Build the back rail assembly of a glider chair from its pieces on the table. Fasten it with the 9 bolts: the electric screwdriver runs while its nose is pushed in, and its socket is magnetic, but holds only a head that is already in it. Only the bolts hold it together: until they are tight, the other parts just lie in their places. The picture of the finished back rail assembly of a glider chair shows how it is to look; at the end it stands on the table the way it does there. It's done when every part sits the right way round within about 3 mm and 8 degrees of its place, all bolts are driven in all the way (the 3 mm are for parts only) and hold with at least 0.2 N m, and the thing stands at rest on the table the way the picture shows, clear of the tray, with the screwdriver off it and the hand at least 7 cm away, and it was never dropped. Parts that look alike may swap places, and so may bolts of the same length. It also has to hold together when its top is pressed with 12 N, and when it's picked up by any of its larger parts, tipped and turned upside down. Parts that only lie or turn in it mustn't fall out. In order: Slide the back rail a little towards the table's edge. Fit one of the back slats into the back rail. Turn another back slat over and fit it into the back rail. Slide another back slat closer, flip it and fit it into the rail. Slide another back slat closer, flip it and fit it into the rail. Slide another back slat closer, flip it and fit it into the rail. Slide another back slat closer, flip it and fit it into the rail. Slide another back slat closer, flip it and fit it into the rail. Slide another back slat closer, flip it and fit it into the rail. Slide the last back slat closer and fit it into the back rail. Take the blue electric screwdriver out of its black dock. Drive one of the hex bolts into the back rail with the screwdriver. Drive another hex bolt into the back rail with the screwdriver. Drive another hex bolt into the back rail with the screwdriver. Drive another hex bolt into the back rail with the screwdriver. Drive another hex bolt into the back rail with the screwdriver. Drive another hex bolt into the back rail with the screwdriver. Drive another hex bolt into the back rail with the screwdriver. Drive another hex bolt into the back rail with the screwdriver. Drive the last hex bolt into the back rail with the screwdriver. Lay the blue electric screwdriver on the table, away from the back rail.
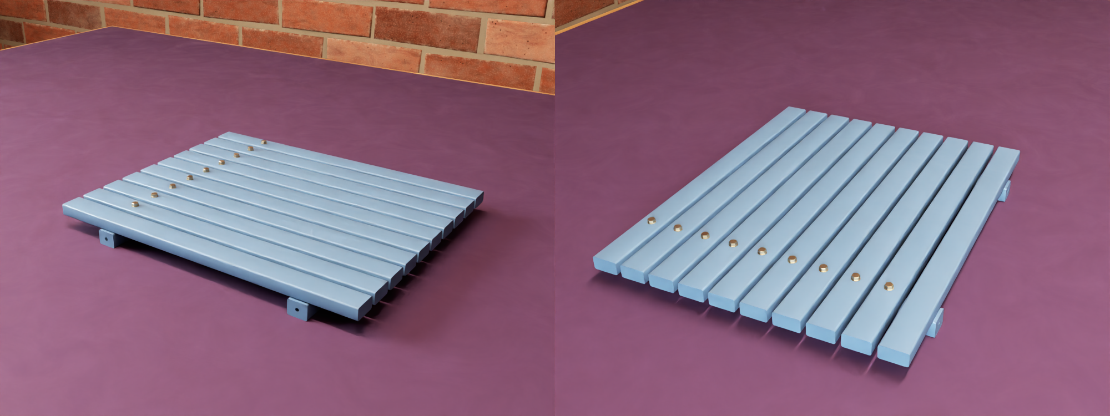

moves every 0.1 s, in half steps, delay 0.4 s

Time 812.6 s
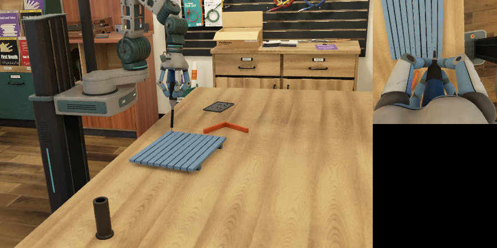C519 R480608676489597479466516593025t500478656i521500656m500521656r478500655e442505730

Rt499521489i470494481m495472483r536495475
Rt499521489i470494481m495472483r536495475
Rt499521489i470494481m495472483r536495475
Rt499521489i470494481m495472483r536495475
Rt499521489i470494481m495472483r536495476
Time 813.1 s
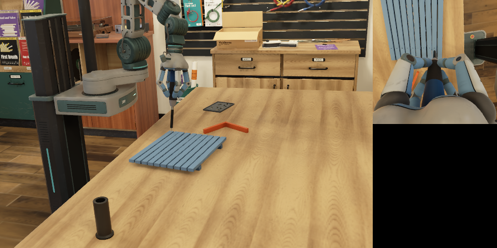C519 R480608676489597479466516593025t500478656i521500656m500521656r478500655e443505730

Rt499521489i470494481m495472483r536495476
Rt499521489i470494481m495472483r536495475
Rt499521489i470494481m495472483r536495475
Rt499521489i470494481m495472483r536495475
Rt499521489i470494481m495472483r536495476
Rt499521489i470494481m495472483r536495476
Rt499521489i470494481m495472483r536495476
Rt499521489i470494481m495472483r536495475
Rt499521489i470494481m495472483r536495475
Rt499521489i470494481m495472483r536495476
Rt499521489i470494481m495472483r536495476
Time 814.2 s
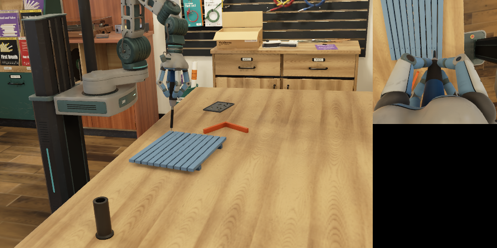C519 R480608676489597479466516593025t500478656i521500656m500521656r478500656e443505730

Rt499521489i470494481m495472483r536495476
Rt499521489i470494481m495472483r536495476
Rt499521489i470494481m495472483r536495476
Rt499521489i470494481m495472483r536495476
Rt499521489i470494481m495472483r536495476
Rt499521489i470494481m495472483r536495476
Rt499521489i470494481m495472483r536495476
Rt499521489i470494481m495472483r536495476
Rt499521489i470494481m495472483r536495476
Rt499521489i470494481m495472483r536495476
Rt499521489i470494481m495472483r536495476
Rt499521489i470494481m495472483r536495476
Rt499521489i470494481m495472483r536495476
Rt499521489i470494481m495472483r536495476
Rt499521489i470494481m495472483r536495476
Rt499521489i470494481m495472483r536495476
R499500498t499521489i470494481m495472483r536495476
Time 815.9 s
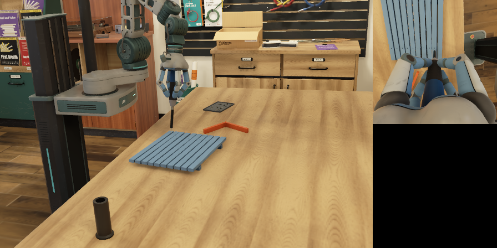C519 R480608676489597479466516593025t500478656i521500656m500521656r478500656e443505730

R498504494t499521489i470494481m495472483r536495476
R498506492498498501500t499521489i470494481m495472483r536495476
R497506490t499521489i470494481m495472483r536495476
R498506492498500501500t499521489i470494481m495472483r536495476
R498506494t499521489i470494481m495472483r536495476
R499506498t499521489i470494481m495472483r536495476
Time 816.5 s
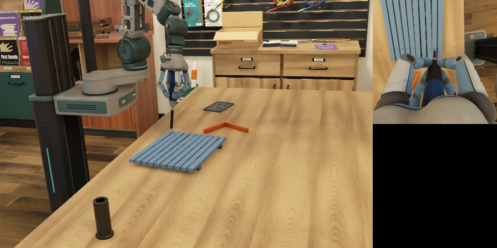C519 R479609675489597479466516593025t500478656i521500656m500521656r478500656e443505730

R500504500t499521489i470494481m495472483r536495476
R501502502t499521489i470494481m495472483r536495476
R503500503t499521488i470494481m495472482r536495475
R501498504502500499500t499521488i470494481m495472482r536495475
